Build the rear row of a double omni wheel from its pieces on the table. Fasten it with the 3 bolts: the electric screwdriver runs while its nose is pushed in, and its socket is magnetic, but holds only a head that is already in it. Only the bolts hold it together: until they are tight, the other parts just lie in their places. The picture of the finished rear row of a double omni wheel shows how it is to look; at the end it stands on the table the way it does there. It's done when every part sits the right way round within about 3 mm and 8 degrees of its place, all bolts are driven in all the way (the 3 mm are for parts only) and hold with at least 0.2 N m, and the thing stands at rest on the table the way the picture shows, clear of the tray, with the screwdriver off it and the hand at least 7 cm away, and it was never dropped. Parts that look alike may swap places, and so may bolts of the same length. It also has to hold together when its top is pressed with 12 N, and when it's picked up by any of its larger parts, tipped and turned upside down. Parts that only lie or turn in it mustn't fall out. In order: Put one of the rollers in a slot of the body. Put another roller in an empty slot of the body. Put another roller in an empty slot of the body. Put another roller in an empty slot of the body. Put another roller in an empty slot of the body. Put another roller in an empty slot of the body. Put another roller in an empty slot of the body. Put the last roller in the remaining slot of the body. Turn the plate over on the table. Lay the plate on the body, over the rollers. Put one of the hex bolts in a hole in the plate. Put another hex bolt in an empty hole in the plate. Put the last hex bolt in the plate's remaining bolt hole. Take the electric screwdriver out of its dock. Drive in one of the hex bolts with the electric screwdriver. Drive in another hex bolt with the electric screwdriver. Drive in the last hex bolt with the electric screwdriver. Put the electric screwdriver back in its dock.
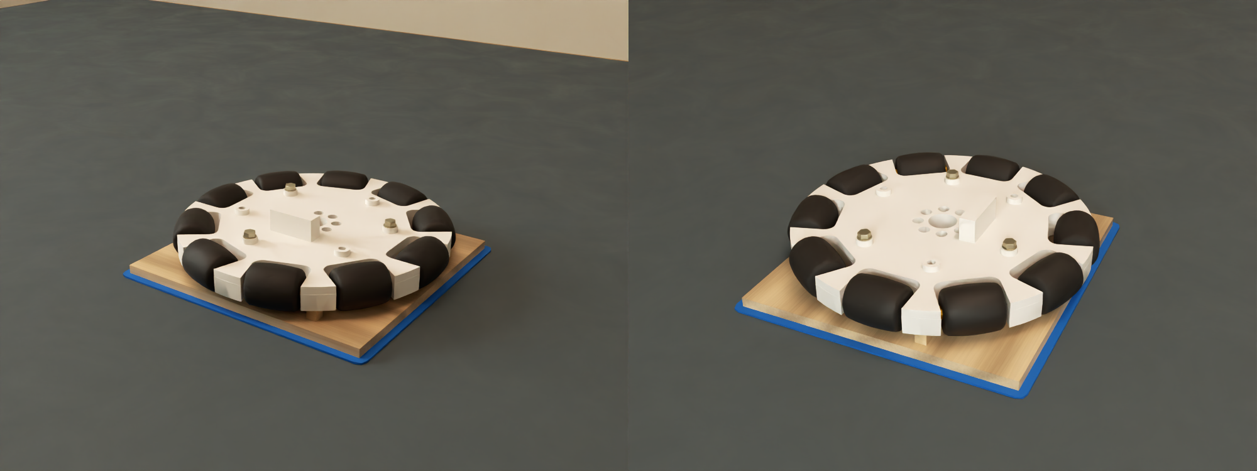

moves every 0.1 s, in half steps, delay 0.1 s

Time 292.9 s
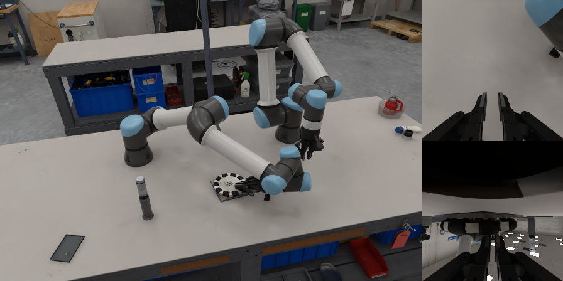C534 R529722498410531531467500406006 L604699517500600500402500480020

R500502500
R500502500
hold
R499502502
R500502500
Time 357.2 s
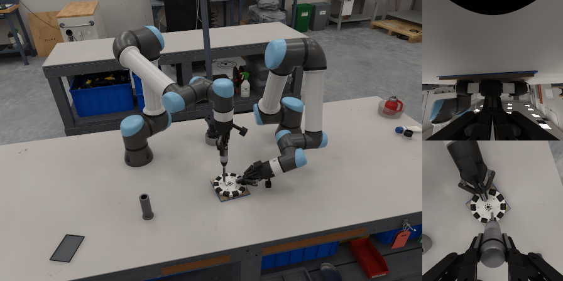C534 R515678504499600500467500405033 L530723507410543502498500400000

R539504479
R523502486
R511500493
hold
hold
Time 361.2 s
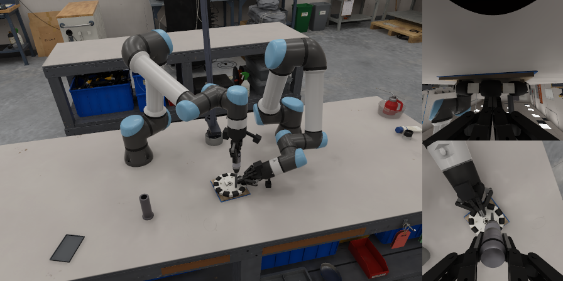C534 R526683499500600501468501405033 L530723507410543502498500400000

hold
R499512502
hold
hold
R497510501
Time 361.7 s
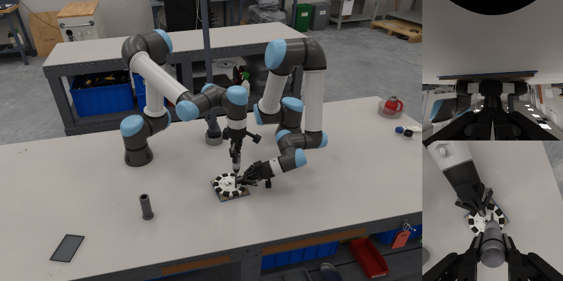C534 R526684499500600500468500405033 L530723507410543502498500400000

hold
hold
hold
R500510500
hold
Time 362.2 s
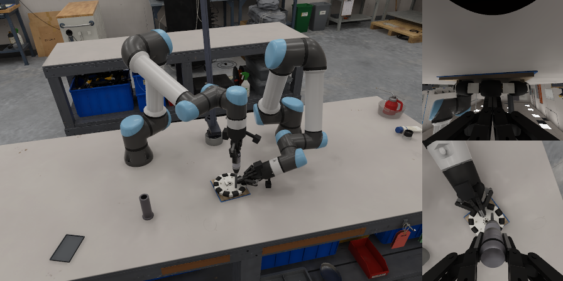C534 R526684499500600500468500405033 L530723507410543502498500400000

hold
R497512501
hold
R499510502
hold
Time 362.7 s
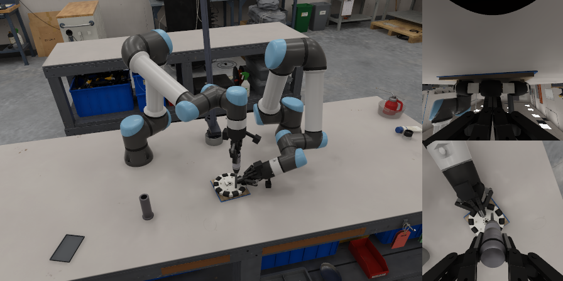C534 R526684499500600501468501405033 L530723507410543502498500400000

hold
hold
R497512501
hold
hold
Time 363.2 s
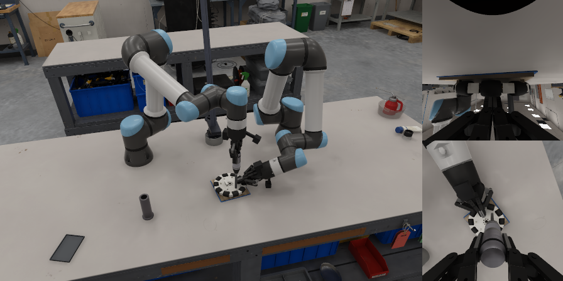C534 R526684499500600500468500405033 L530723507410543502498500400000

R500510500
hold
hold
R497510501
hold
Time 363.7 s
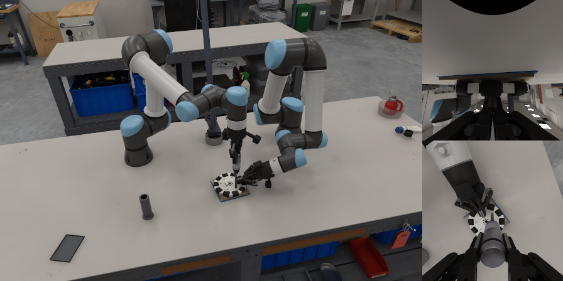C534 R526684499500600500468500405033 L530723507410544502498500400000

R497512501
hold
hold
R499510502
hold
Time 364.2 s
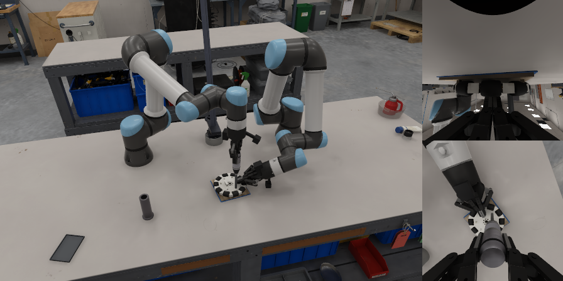C534 R526684499500600500468501405033 L530723507410543502498500400000

hold
R497512501
hold
hold
hold
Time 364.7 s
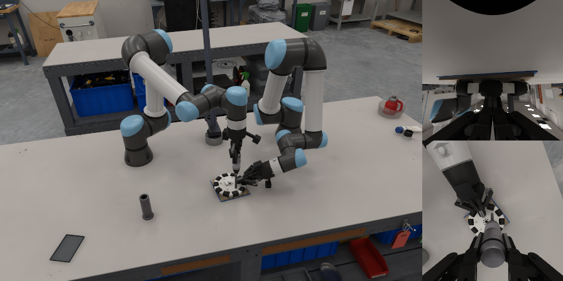C534 R526684499500600500468500405033 L530723507410544502498500400000

hold
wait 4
R497510501
R497496501
R493478500
R480454498
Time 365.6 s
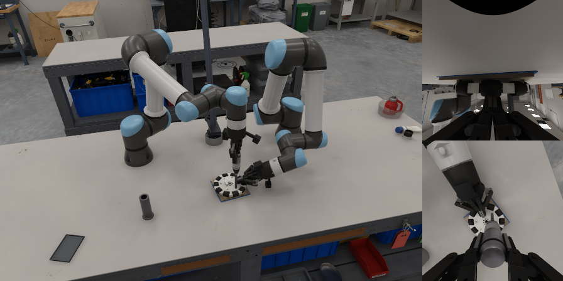C534 R526683499501600500468501405033 L530723507410543502498500400000

R465432493
R446428486
R428436475
R414448469
R405462468
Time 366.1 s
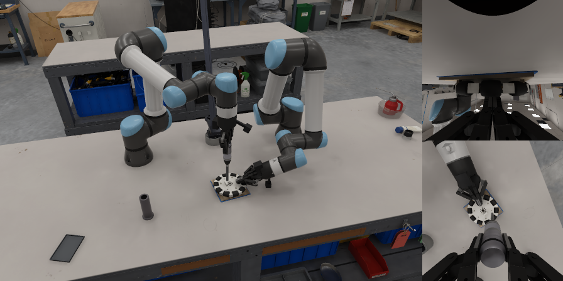C534 R514668496500600500468500405033 L530723507410543502498500400000

R397466466
R395468465
R397470466 L508498502
R400472465 L517484503500500496534
R404478465 L534464502
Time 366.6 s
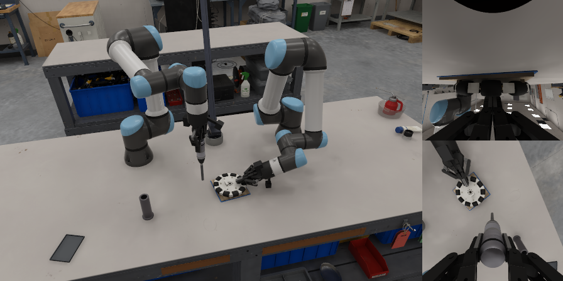C534 R490660488501600501468501405033 L530723507410543502498500400000

R408486467 L548450499
R406490466 L562444498
R403492467 L574444498
R400494468 L577448497
R400498468 L570454496
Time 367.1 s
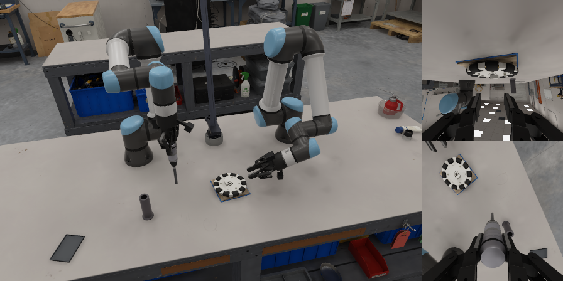C534 R461656478501600501468501405033 L545710507411545501499500400040

R399500467 L560460497
R404502470 L546468497
R418510476 L532478498
R438520483 L521486501
R464526490 L509494501
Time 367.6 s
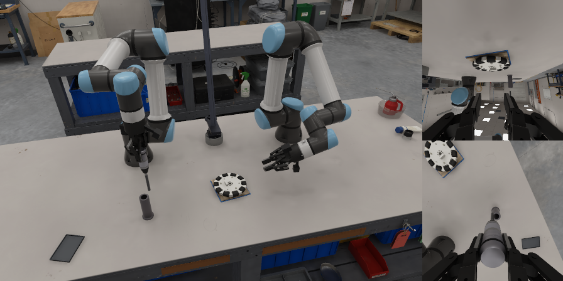C534 R436657470501600501468501405033 L559701507411545501499500400040

R483524494
R497514498 L500500500
R500504500
hold
hold
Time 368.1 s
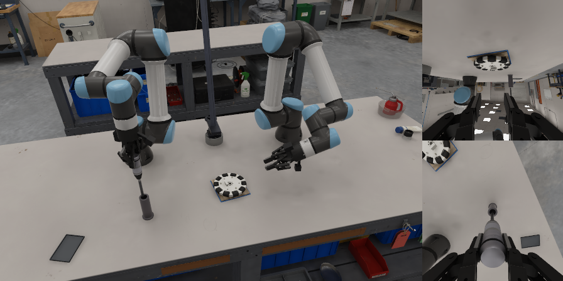C534 R431662469500600500468500405033 L560700507411545501499500400040

R500498500
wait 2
R500500500
R503510499
R505522499
R504530500
R502532501
R501538498
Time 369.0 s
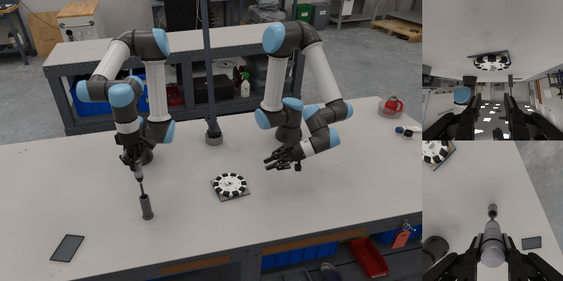C534 R432666469500600501467500405033 L560700507411545501499500400040

R503542495
R504546498
R502542501
R499540502
R499536502
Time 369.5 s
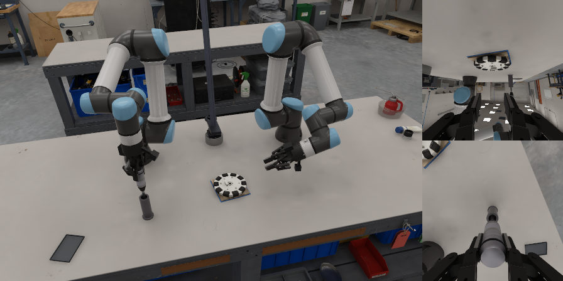C534 R432678468500600501467501405033 L560700507411545501499500400040

R499532502
R499526502
R499520502
R500514500
R500510500
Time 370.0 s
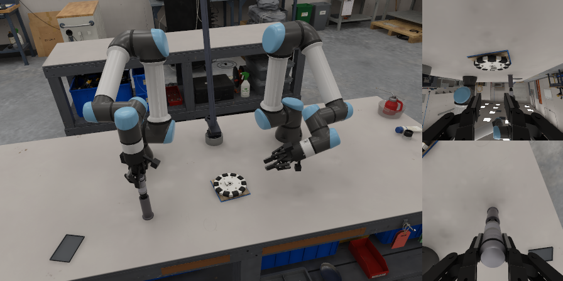C534 R432686468500600501467501405033 L560700507411545501499500400040

R500508500
R500506500
R500504500
R500502500
hold
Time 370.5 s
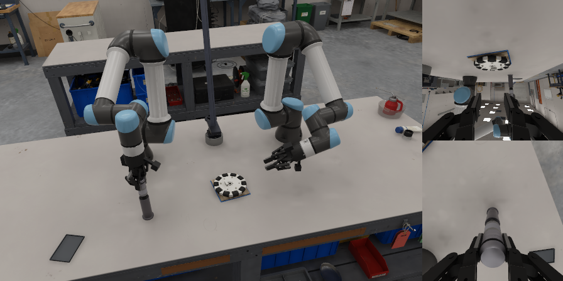C534 R432689468500600500467500405033 L560700507411545501499500400040

hold
hold
hold
R500502500500500500523
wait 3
R502492501
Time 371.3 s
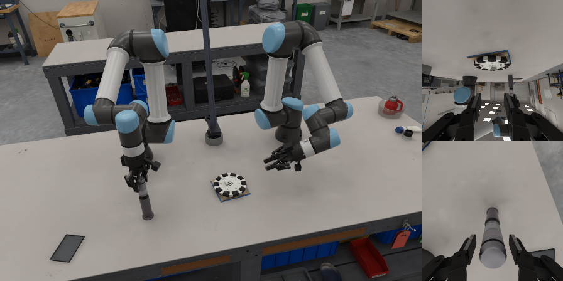C534 R432689468500600500467500405057 L560700507411545501499500400040

R502478501
R500458500
R497436501
R496428500
R497432501
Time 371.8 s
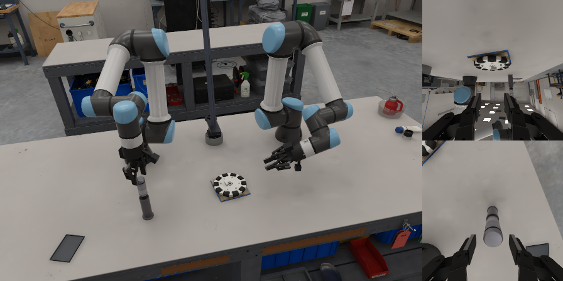C534 R432678469500600500467500405057 L560700507411545501499500400040

R500448500
R501464498
R501480498
hold
hold
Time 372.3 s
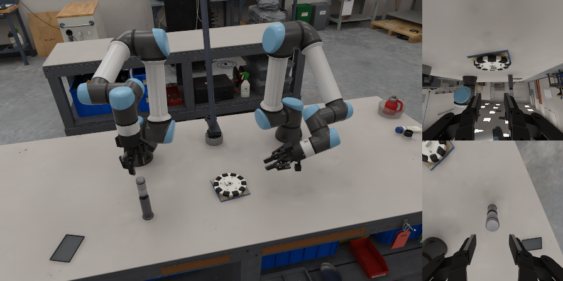C534 R432667468500600500467500405057 L560700507411545501499500400040

hold
hold
hold
hold
hold
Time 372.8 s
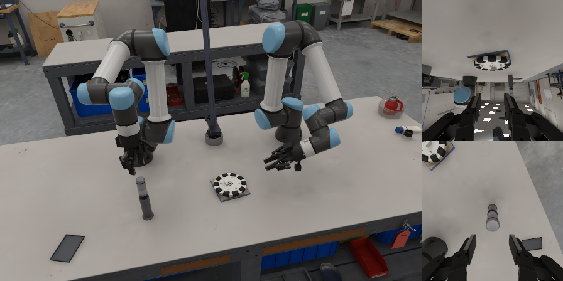C534 R432668468500600500467500405057 L560700507411545501499500400040

hold
hold
hold
hold
hold
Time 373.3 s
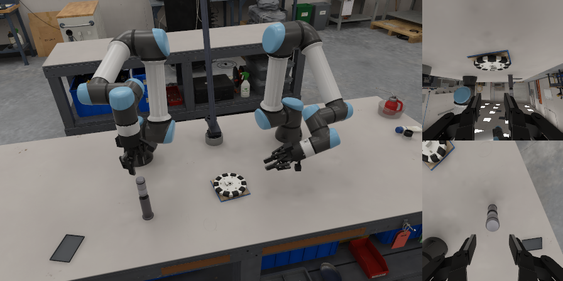C534 R432668468500600500467500405057 L560700507411545501499500400040

done
